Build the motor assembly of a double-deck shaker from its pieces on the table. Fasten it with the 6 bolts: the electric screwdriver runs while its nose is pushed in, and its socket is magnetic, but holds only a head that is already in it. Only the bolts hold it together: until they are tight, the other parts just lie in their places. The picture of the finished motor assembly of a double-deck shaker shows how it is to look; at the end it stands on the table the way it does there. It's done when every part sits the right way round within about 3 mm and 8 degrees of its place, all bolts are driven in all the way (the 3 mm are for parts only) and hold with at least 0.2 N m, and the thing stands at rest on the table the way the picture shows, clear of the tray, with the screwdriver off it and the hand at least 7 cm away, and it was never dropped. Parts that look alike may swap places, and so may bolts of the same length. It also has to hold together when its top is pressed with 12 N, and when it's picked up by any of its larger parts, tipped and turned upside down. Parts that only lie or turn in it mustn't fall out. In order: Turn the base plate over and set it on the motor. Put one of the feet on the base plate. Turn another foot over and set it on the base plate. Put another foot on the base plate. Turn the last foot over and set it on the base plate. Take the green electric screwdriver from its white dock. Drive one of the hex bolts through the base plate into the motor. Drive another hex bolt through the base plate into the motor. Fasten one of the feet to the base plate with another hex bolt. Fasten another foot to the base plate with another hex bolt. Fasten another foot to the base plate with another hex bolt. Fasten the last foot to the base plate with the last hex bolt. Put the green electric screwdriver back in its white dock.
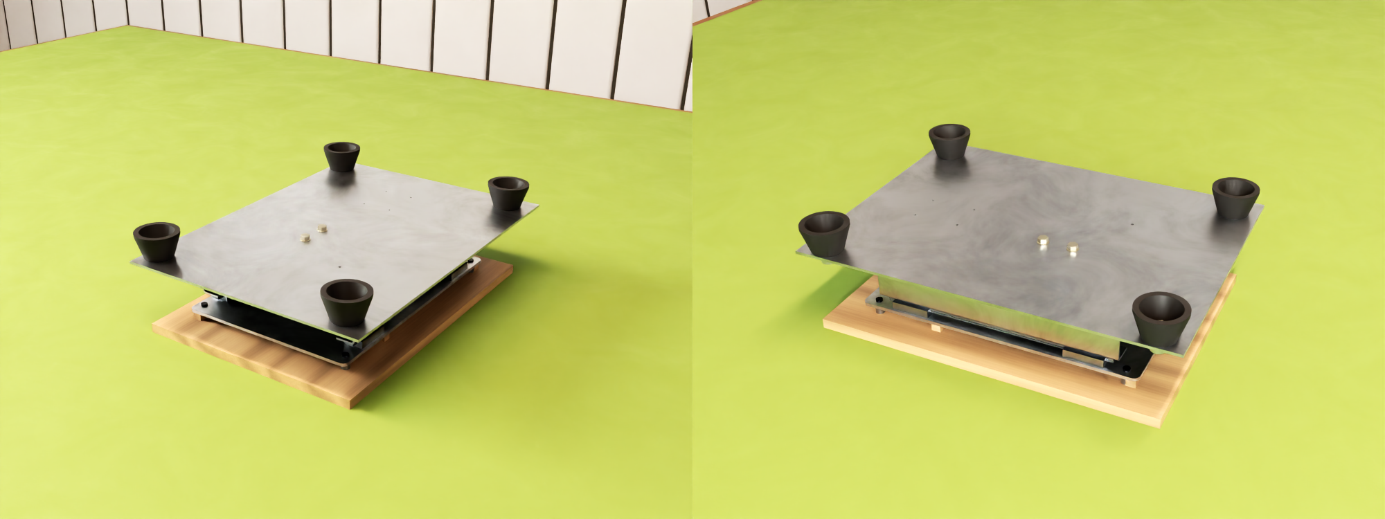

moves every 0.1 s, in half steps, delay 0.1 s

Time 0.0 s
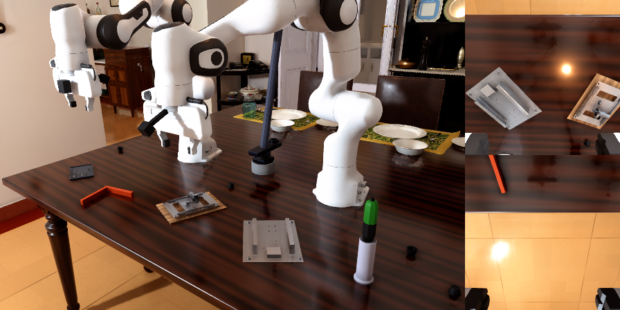C520 R384568538500600500578500437080e437501645 L466581475500600500422500563080e564503539

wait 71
R503500500500498500500 L504502501500498500460
R507498499500490500500 L513508507500494500500
R513496499499478499500 L527516513500490500500
R523492497497466500500 L544528521500484500500
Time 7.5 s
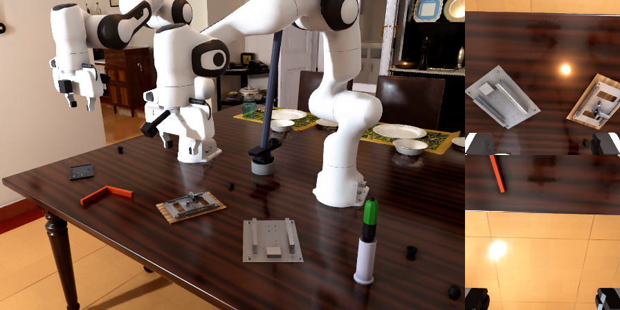C520 R385568538500600500581500441080e437501645 L468582475500600500420500561066e565502540

R530490496497456500500 L559536528500476500500
R535488496497448500500 L572544535499472499500
R535490496499444499500 L578546541499470499500
R537488497497442500500 L578550544500470500500
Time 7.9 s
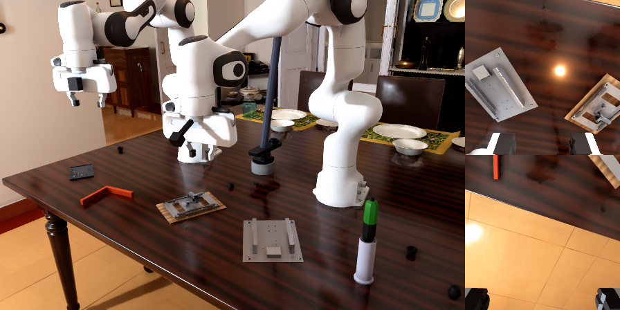C520 R392566537501600498596499472080e439500647 L481590482501600500411501545040e572499545

R537488497497444500460 L576552542500472500500
R537488497496444499460 L575554544500474500500
R538492498496444499460 L575554544500474500500
R537490500496444501463 L575556544501476499500
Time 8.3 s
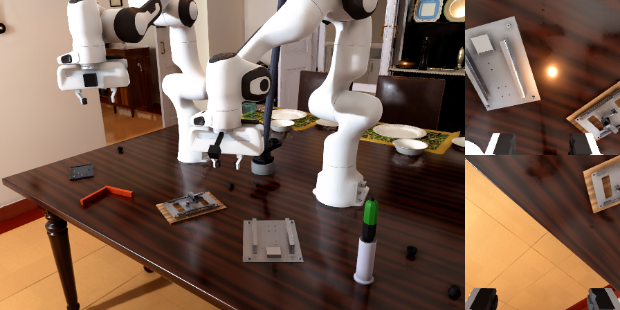C520 R399563536503600497599498514060e442499649 L497601491500600499403500526040e582496553

R537490500496444501500 L571554542501476499500
R537490500496444501500 L562548539500478500500
R535492501496444501500 L552538532500484500500
R535494501496444501500 L540528525501488499500
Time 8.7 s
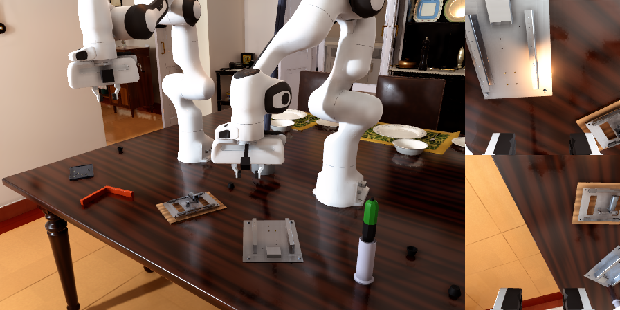C520 R407561536503600494584500554030e444498652 L511612500500600500400500509040e589495559

R535494501494444500500 L524518515501492499500
R538494501494444500500 L511508506
R537494503496444501500
R537492503496444501500
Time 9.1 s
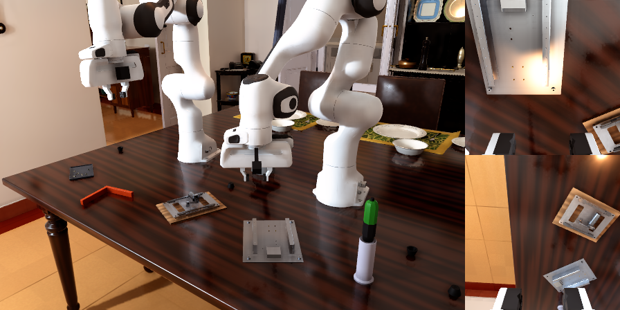C520 R415560537505600493554503584030e447497655 L516615502500600500400500504040e591495561

R534494503496444501500
R534496503493444501500
R535496504493444501500
R534496506493444501500
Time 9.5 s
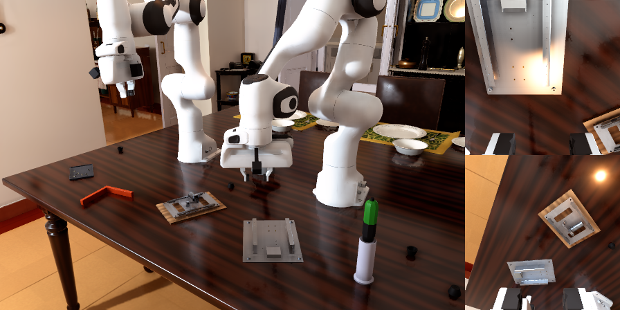C520 R422559537507599491515508599030e449497658 L516615502500600500400500504040e591495561

R533500507494444503500
R533498507494444503500
R535498507493444501500
R533498507492444503500
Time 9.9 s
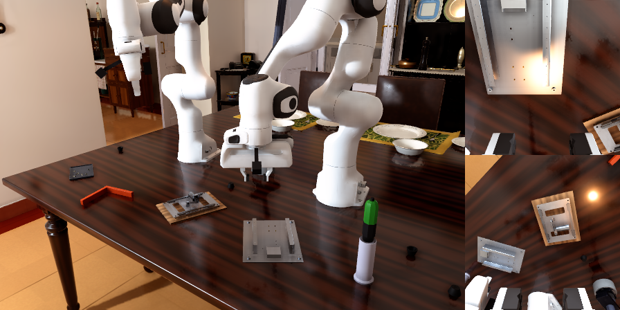C520 R430559539509599490473512595030e451496661 L516615502501600500400501504040e591495561

R533496507492446503500
R530498507494450503500
R524500507494458503500
R517500506496470501500
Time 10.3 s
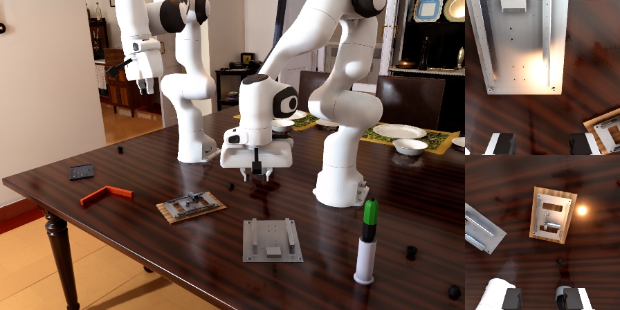C520 R436558540511599488438516577030e453496664 L516615502501600500400501504040e591495561

R513500504497480500500
hold
hold
hold
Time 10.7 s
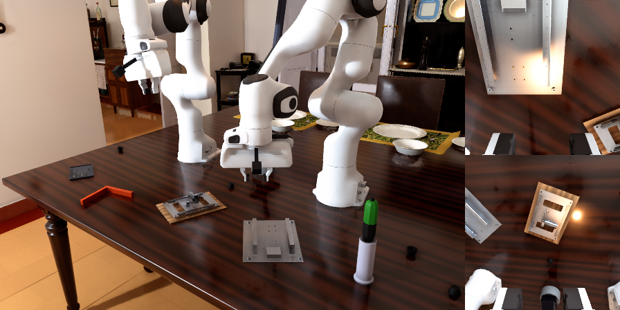C520 R438558541513598488429518568030e453496665 L516615502501600500400501504040e591495561

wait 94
L499506499
L500516494
L499534487
L497550480
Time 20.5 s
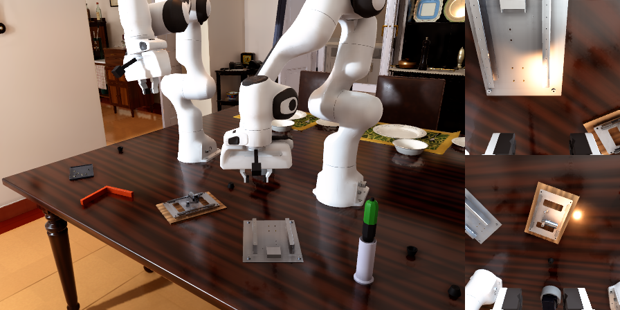C520 R438558541513598488429518568030e453496665 L516617502501600500400501504040e589495560

L497566475
L494578469
L494580469
L496572473
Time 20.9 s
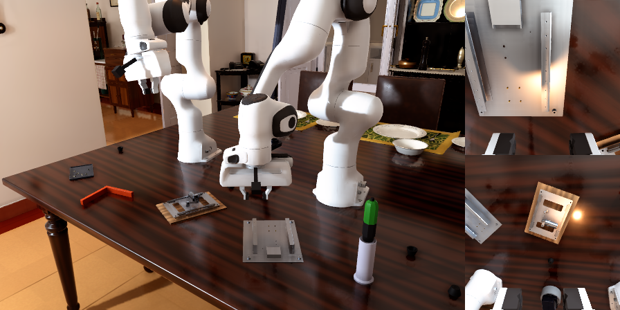C520 R438558541513598488429518568030e453496665 L515630496501600501400501504040e578497548

L497554477
L499538484
L497520492
L499508499
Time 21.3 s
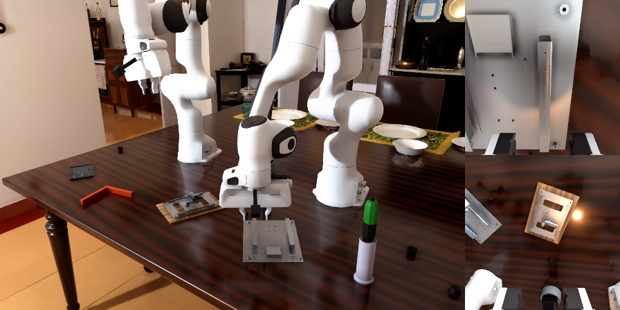C520 R438558541513598488429518568030e453496665 L514642492501600501400501504040e568502537

L500502500
hold
hold
hold
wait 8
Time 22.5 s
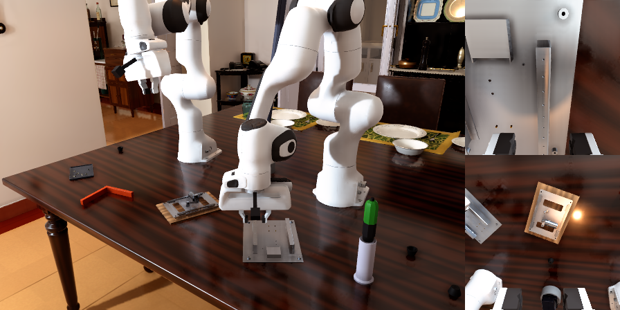C520 R438558541513598488429518568030e453496665 L514643491501600500400501504040e567502537

L500508500
L500520500
L500534500
L499542501
L499538501
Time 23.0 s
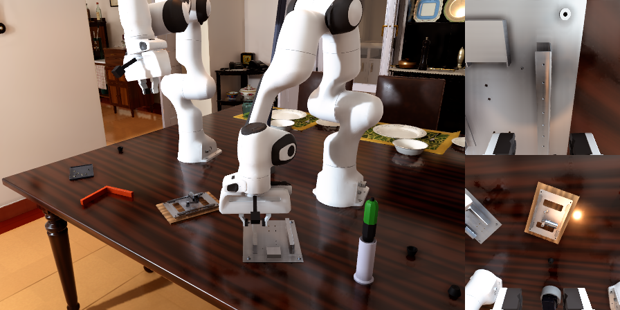C520 R438558541513598488429518568030e453496665 L514647491501600500400501504040e564504534

L500524500
L500514497
L501514499
R501500499 L501518501
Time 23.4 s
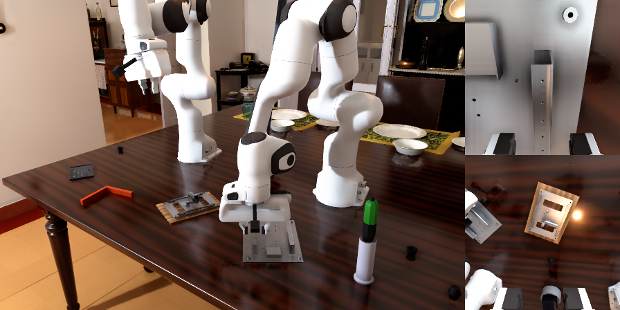C520 R438558541513598488429518568030e453496665 L514653491501600500400500504040e560507530

L501520501
L500514500
L500508500
hold
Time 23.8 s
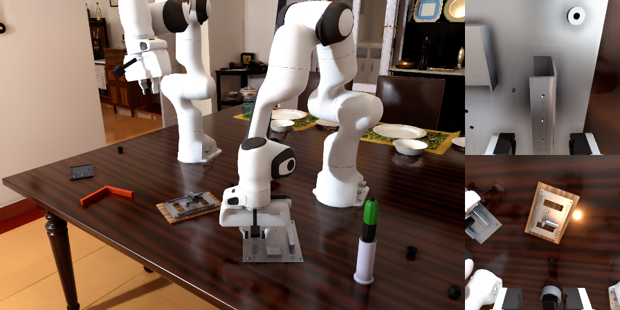C520 R438558541513598488429518568030e453496665 L514656492501600500400501504040e557510528

hold
L500498500500500500460
hold
L500500500
hold
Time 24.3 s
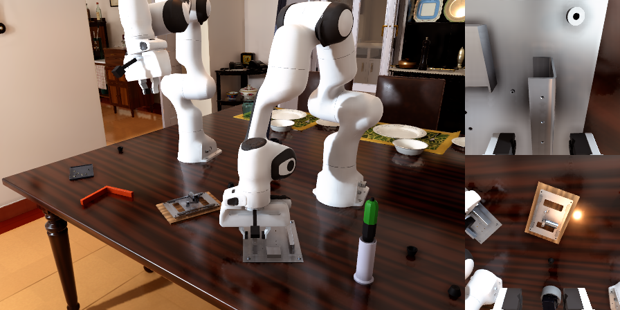C520 R438558541513598488429518568030e453496665 L514656492501600500400501504036e557510528

hold
hold
hold
hold
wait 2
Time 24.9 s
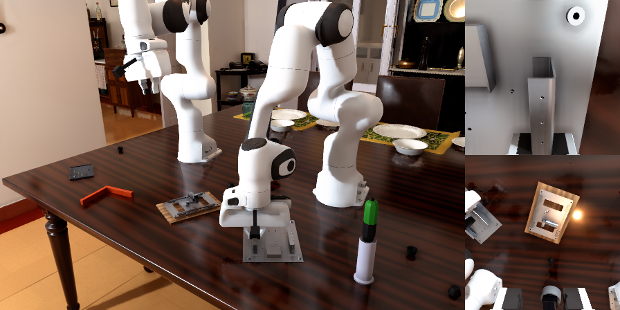C520 R438558541513598488429518568030e453496665 L514657492500600500400500504012e557510528

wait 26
L500490500
L500474500
L499454499
L499434499
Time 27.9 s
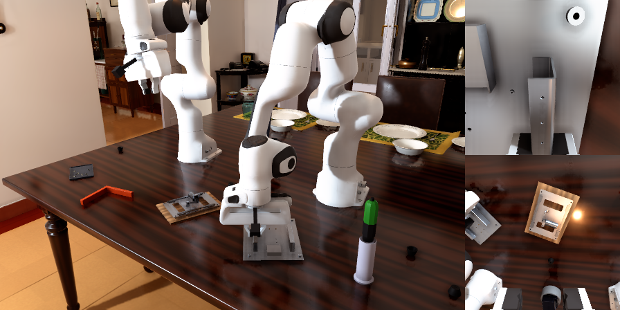C520 R438558541513598488429518568030e453496665 L514654492500600500400500504012e559509529

L496426501503496500500
L494426503507492499500
L492430509517482497500
L483430514525472497500
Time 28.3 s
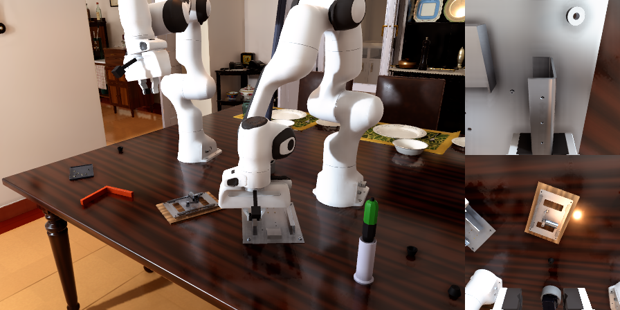C520 R438558541513598488429518568030e453496665 L514640492500600504400500499012e568502537

L475434523531468500500
L470440527535466501500
L460444531538468504500
L452448534541470507500
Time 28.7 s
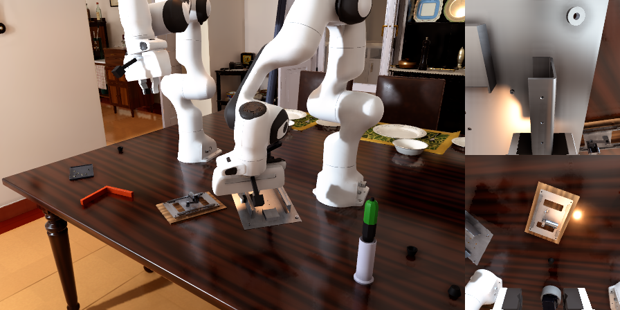C520 R438558541513598488429518568030e453496665 L508627497495596526403501475012e574499544

L442450538541472510500
L436450538542472514500
L428452538541474518500
L424454534541476521500
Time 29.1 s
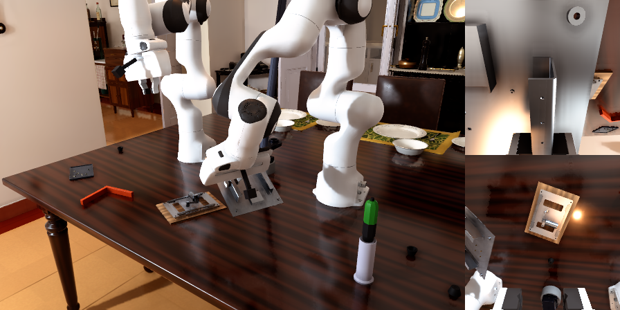C520 R438558541513598488429517568030e453496665 L496617505478584550410503456012e574499544

L418458531541478524500
L414460527541478527500
L411462524540478528500
L412462520540480528500
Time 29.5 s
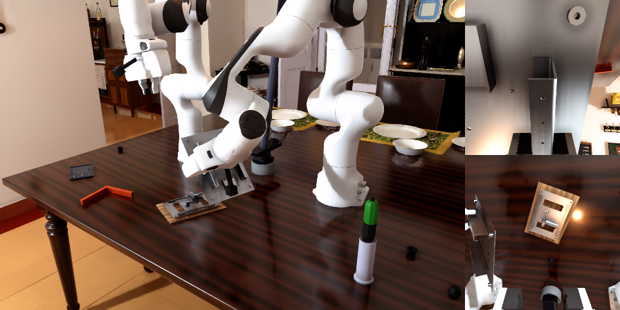C520 R438558541513598488429518568030e453496665 L479609512455562565419502442012e571500541

L415464514538482532500
L414466510537482534500
L410474520534484531500
L405482533527486527500
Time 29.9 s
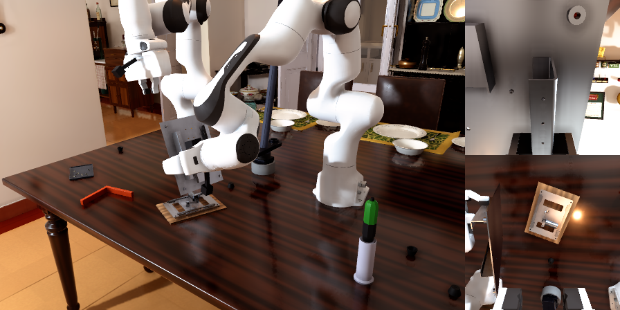C520 R438558541513598488429518568030e453496665 L461603515436532569427500432012e564504534

L412496548518490518500
L424506557
L442510552
L459506538
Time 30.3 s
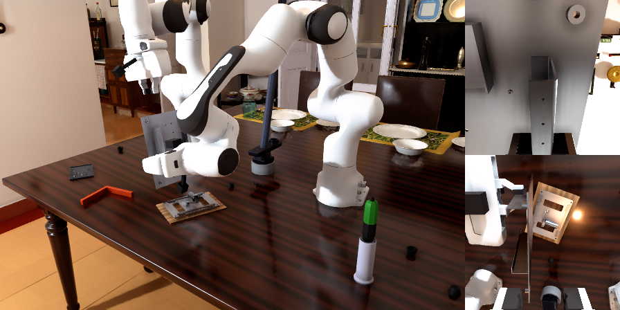C520 R438558541513598488429518568030e453496665 L444603525429518568430499428012e556509530

L477502520
L492500509
hold
L500498500504500499500
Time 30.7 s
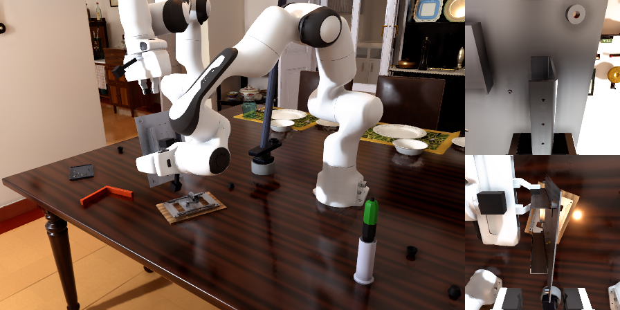C520 R438558541513598488429518568030e453496665 L439604529429518568431499428012e553511531

hold
hold
hold
hold
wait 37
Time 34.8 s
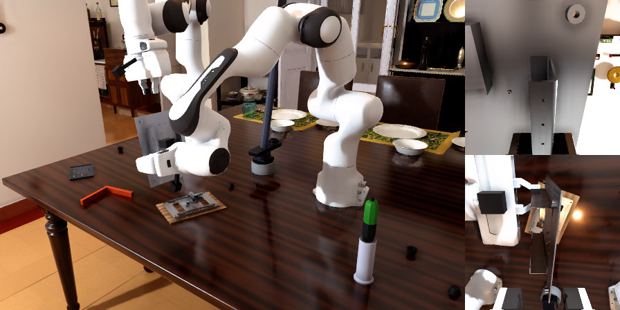C520 R438558541513598488429518568030e453496665 L439604529429518568431500428012e553511531

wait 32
R500506503
R503518508499502499500
R507536513499504496500
R511552520497506494500
R511560520496506496500
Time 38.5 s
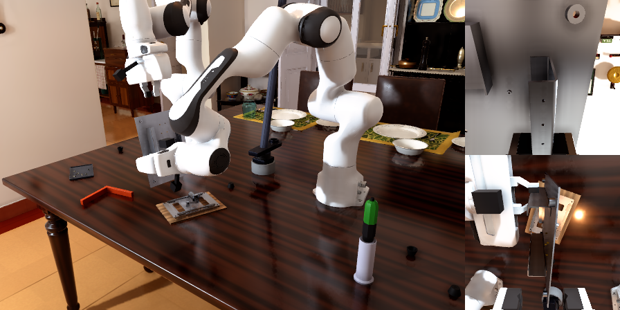C520 R439562542514598487430519569030e454495666 L439604529429518568431500428012e553511531

R511556514496504496500
R510550504
R507538499
R506528497
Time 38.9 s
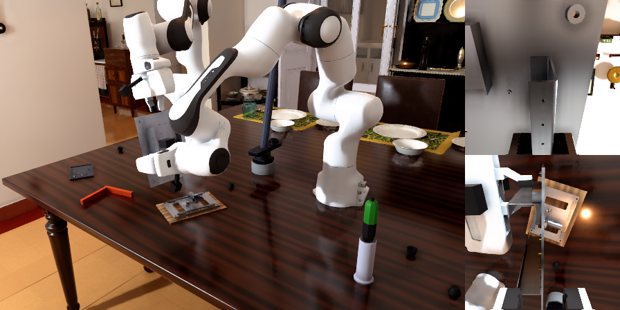C520 R441574545517597485433523571030e454495667 L439604529429518568431500428012e553511531

R503522497
R503514497
R501506499
hold
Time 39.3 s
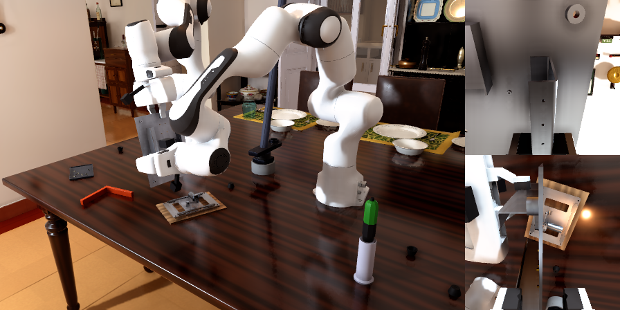C520 R442579544517597485433522571030e454496665 L439604529429518568431500428012e553511531

hold
R500500500500502500470
hold
R500500500500500500500
hold
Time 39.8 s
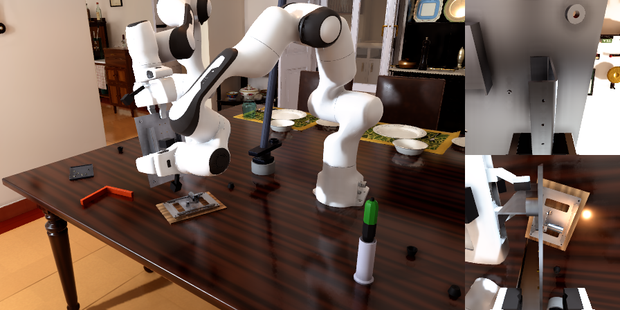C520 R442579544516597484434523571030e454496665 L439604529429518568431500428012e553511531

hold
hold
hold
hold
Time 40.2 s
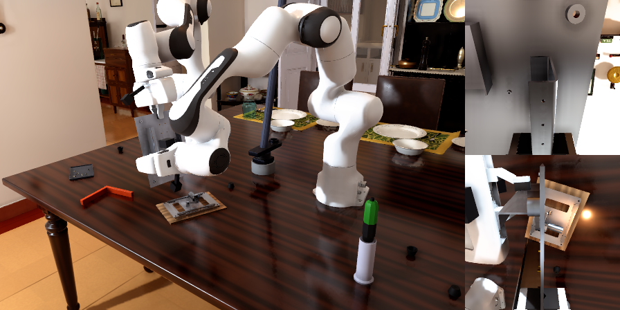C520 R442579544516597484434523571001e454496665 L439604529429518568431500428012e553511531

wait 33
L500500500500500500532
hold
hold
L501500501501500499500
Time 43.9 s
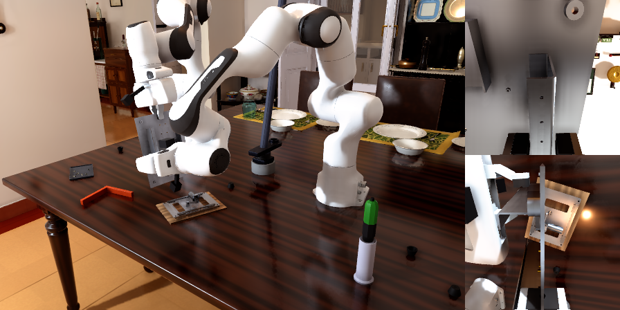C520 R442579544516597485434522571001e454496665 L439603529429517568431499428026e553511531

hold
hold
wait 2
L504500496
L514498486
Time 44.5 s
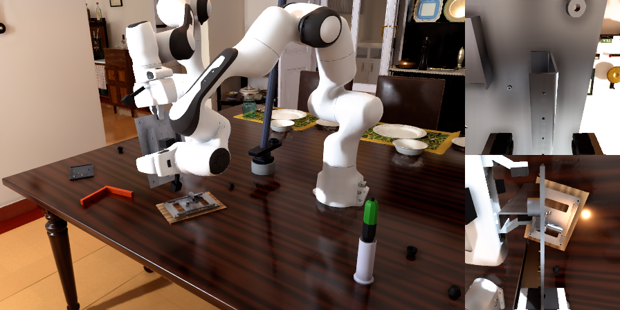C520 R442579544516598485433522571001e454496665 L439604529429517568431500428044e553511531

L528492474
L545484466497504500500
L564478473490512499500
L582472497480526497500
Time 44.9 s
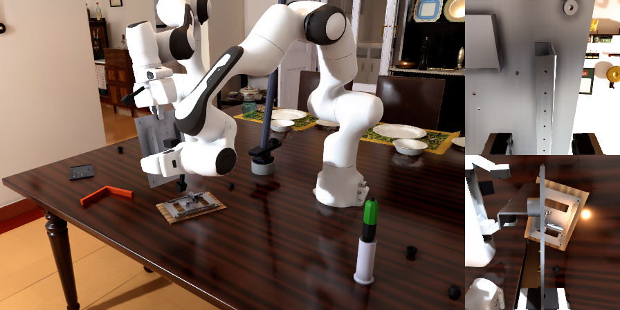C520 R442579544516598485433522571001e454496665 L445602524430518569430500428044e556509531

L593466525470538496500
L595464538465542496500
L593462542465544496500
L591464542465544496500
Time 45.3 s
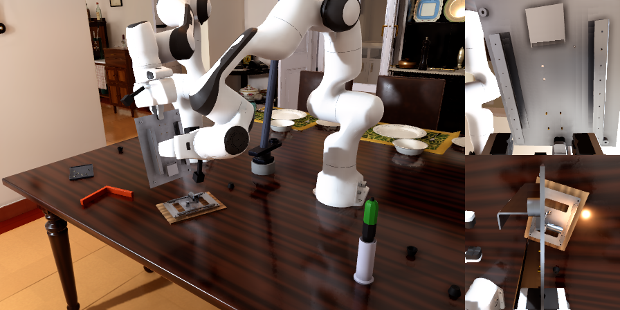C520 R442579544516598485433522571001e454496665 L463595527446533578416489447044e567501540

L586466541462544496500
L585468539463544497500
L581470535462544499500
L578470532460544500500
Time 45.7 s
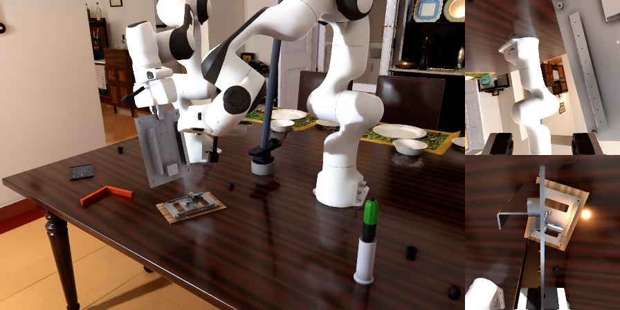C520 R442579544516598485433522571001e454496665 L482588535471555579404481478044e580496554

L569470532462544502500
L561472532462544502500
L551476534462542504500
L540478534460542506500
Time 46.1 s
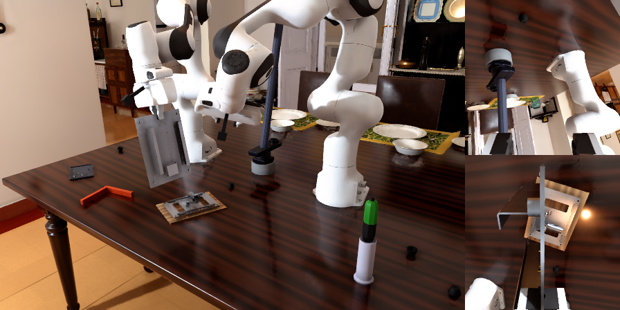C520 R442579544516598485433522571001e454496665 L497582542492575566403478513044e593496568

L531482537460542509500
L521482538462540510500
L511484540462540510500
L500486542462538513500
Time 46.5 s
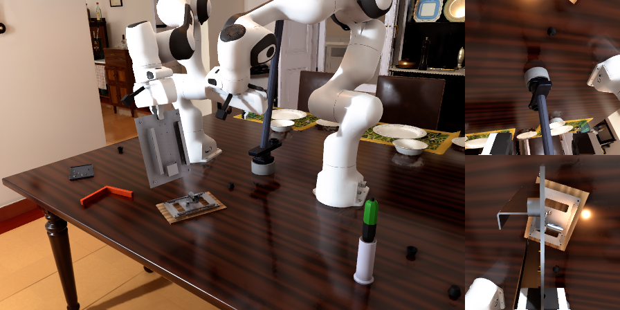C520 R442579544516598485433522571001e454496665 L504578549503590543414480546044e605499580

L490490547462538516500
L482492550463538517500
L475492551466538517500
L473492550469534517500
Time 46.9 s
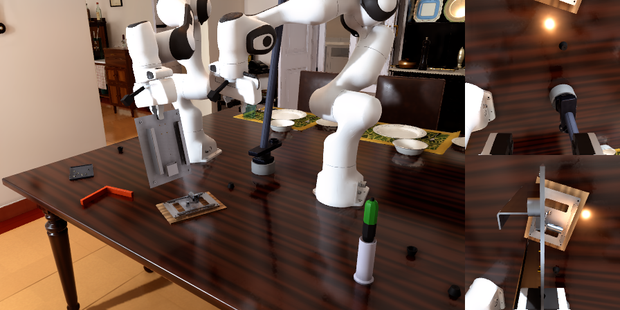C520 R442579544516598485433522571001e454496665 L502576558502599516432489573044e614503587

L476494541473528516500
L482496530480520511500
L489498517487512507500
L494500509
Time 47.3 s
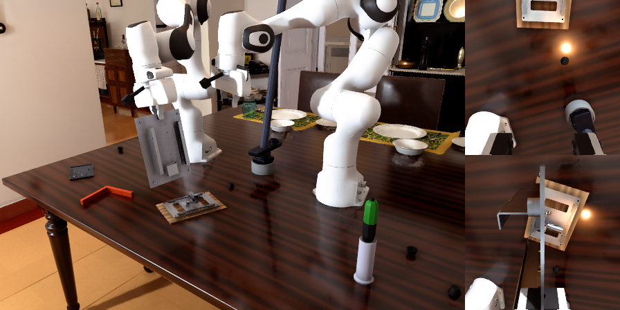C520 R442579544516598485433522571001e454496665 L497574567493600497450499587044e618506589

L500500503
hold
hold
hold
hold
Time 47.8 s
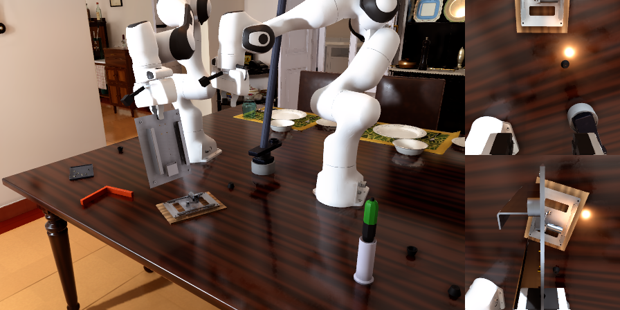C520 R442579544516598485433522571001e454496665 L497574568491600495452500588044e619506590

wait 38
R500496500500506500500
R503496500503512503500
R507498501507524507500
R511500503511538508500
R514502503516548510500
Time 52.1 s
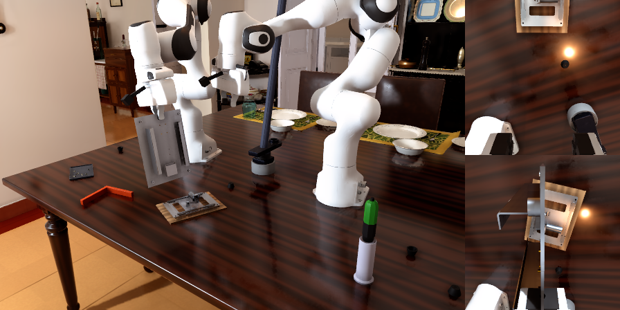C520 R443579544512598487440518578001e454496665 L497574568492600495452500588044e619506590

R514502503516552510500
R516506504517554508500
R517508506516554504500
R518512504516556501500
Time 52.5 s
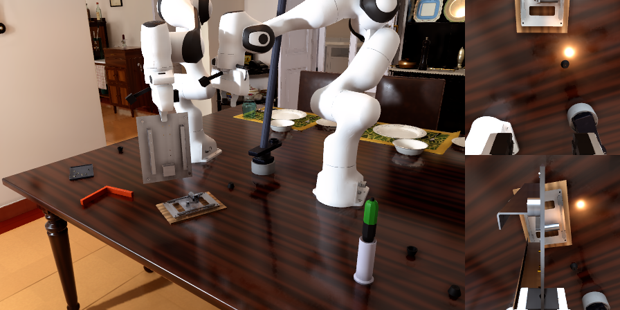C520 R446581545501600497473503596001e454496662 L497574568492600495452500588044e619506590

R517512503514556500500
R517516503517554497500
R518518504520552494500
R518520504525552491500
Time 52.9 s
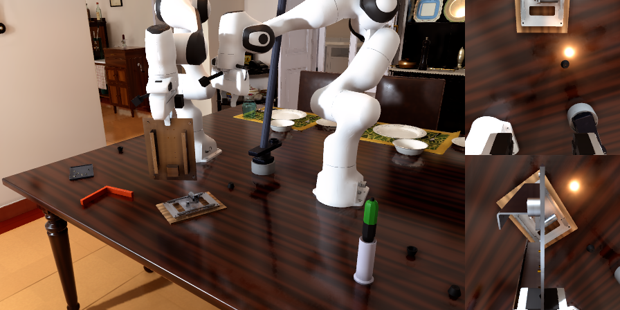C520 R449584546502600509515491598001e453497656 L497574568492600495452500588044e619506590

R516520504527550490500
R516522504527548487500
R518524504525548483500
R518528504525550480500
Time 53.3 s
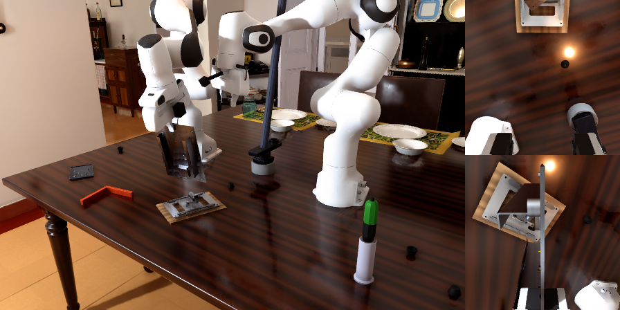C520 R453589547515596525549471582001e449499648 L497574568491600495452500588044e619506590

R517528503524550479500
R517532503520546477500
R516534501517542477500
R513540501514532483500
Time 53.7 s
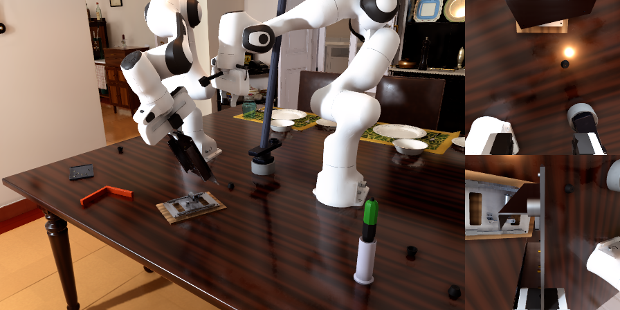C520 R457596548539587530568450554001e445501642 L497574568491600495452500588044e619506590

R507544501508518489500
R504548501503508494500
R500550500503502497500
R500544500
